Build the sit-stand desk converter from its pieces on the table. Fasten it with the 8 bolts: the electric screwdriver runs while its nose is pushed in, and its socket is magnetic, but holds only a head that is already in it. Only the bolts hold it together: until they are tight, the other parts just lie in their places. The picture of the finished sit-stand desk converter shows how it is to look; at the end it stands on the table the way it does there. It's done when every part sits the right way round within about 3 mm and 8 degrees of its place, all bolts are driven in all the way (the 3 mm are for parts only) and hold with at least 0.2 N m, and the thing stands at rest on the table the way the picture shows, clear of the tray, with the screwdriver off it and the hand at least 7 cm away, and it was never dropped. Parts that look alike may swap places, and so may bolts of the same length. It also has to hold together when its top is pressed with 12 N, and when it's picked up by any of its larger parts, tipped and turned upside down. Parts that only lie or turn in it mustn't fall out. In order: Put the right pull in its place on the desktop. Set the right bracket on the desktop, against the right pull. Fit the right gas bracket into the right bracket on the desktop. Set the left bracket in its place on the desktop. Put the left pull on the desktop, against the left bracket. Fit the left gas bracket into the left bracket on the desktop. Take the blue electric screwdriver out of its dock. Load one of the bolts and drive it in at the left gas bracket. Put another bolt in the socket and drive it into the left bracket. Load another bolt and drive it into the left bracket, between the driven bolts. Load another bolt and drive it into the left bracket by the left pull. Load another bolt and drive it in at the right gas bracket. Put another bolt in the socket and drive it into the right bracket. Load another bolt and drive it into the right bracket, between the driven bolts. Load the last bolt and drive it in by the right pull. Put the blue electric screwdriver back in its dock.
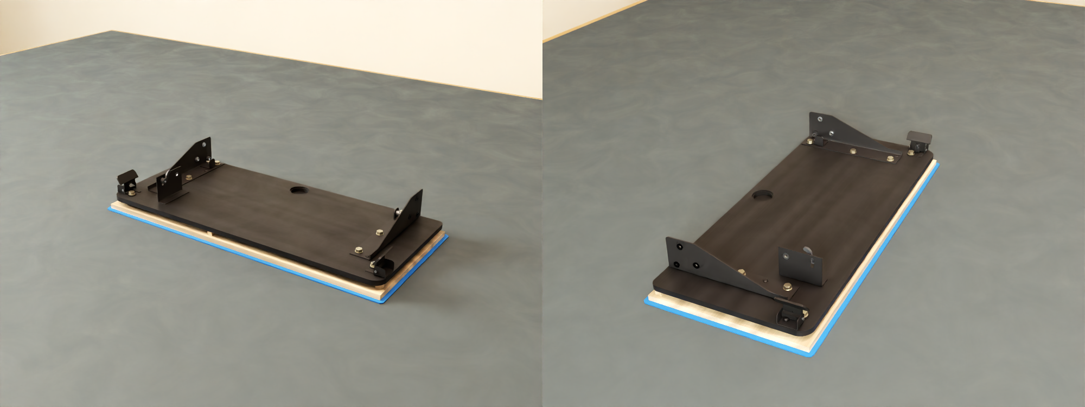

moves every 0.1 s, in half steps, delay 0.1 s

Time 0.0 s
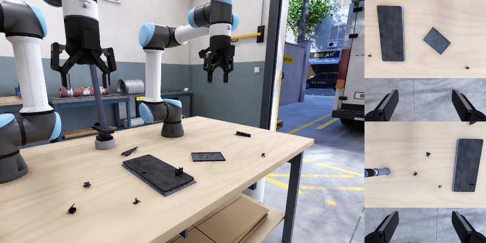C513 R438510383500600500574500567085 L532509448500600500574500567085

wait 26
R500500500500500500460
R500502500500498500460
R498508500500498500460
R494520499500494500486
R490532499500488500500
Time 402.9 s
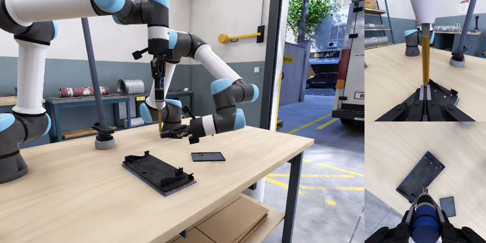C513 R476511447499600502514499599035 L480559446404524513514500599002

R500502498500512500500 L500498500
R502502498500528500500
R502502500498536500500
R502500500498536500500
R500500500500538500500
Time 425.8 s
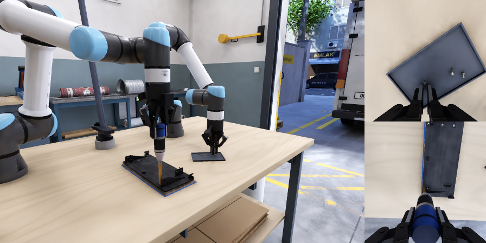C513 R479547409500600501572499570035 L536591484500600500414500552006

hold
R500506500
hold
hold
hold
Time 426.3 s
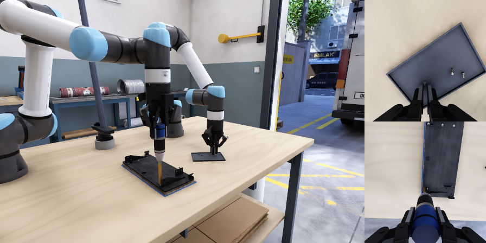C513 R479547409500600502572499570035 L536591484500600500414500552006

hold
hold
hold
hold
R500506500
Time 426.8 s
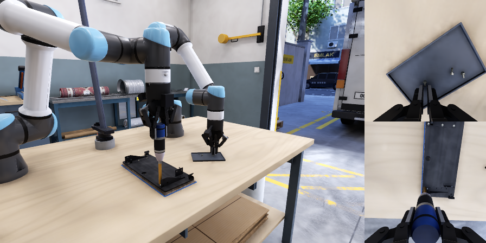C513 R479547409500600502572499570035 L536591484500600500414500552006

hold
L500502500
R500506500 L500504500
hold
L500502500
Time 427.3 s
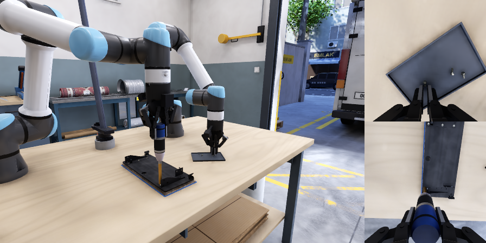C513 R479547409500600502572499570035 L536591484500600500414500552006

L500502500
L500504500
hold
L500502500
L500502500
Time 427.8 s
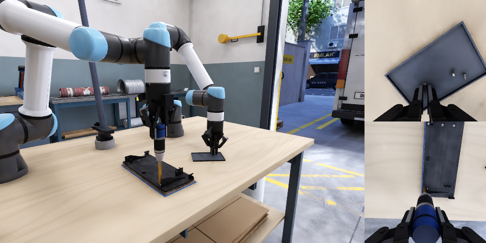C513 R479547409500600502572499570035 L536592484500600500414500552006

R500508500
L500502500
R500506500
hold
hold
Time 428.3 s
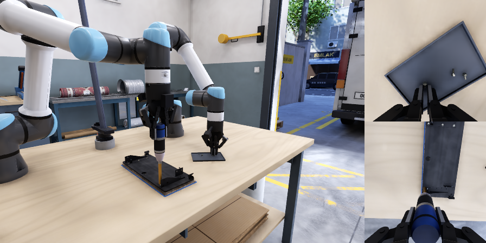C513 R479547409499600502572499570035 L536592484500600500414500552006

hold
L500502500500500500494
hold
hold
hold
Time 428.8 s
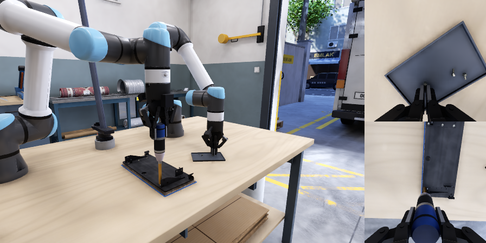C513 R479547409500600502572499570035 L536592484500600500414500552002

hold
hold
hold
hold
hold
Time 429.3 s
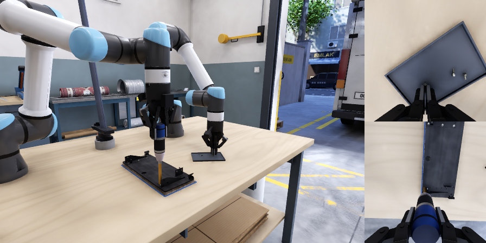C513 R479547409500600502572499570035 L536592484500600500414500552002

hold
hold
R500500500
R502494498
hold
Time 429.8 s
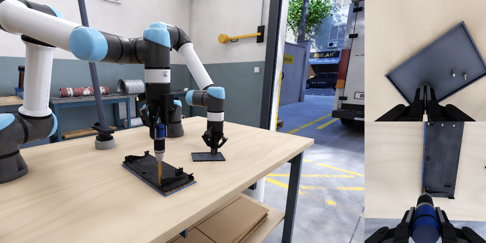C513 R479547409499600502572499570035 L536592484500600500414500552001

R502502498
hold
hold
R500500502
hold
R500500502
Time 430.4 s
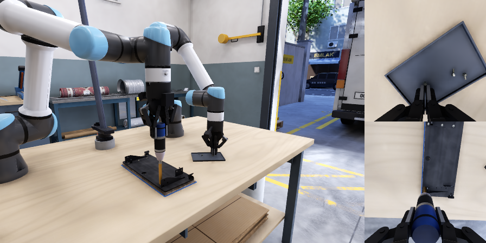C513 R480546409500600502572499570035 L536592484500600500414500552001

hold
R498500500
hold
R500500498
hold
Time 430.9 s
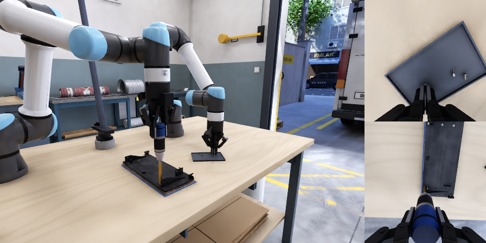C513 R479546409500600501572499570035 L536592484500600500414500552001

hold
R500498500
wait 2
R502500500
hold
R500500500
hold
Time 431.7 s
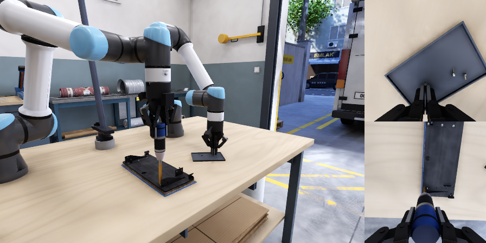C513 R480546409499600501572499570035 L536592484500600500414500552001

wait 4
R500504500
hold
R500506500
R500506500
R500506500
R500506500
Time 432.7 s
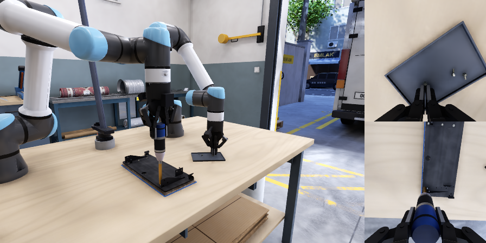C513 R479547409500600502572499570035 L536592484500600500414500552001

hold
R500506500
hold
R500508500
hold
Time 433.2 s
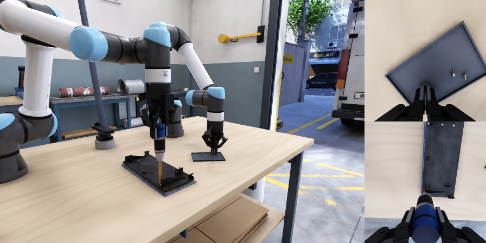C513 R479547409500600502572499570035 L536592484500600500414500552001

hold
hold
hold
hold
hold
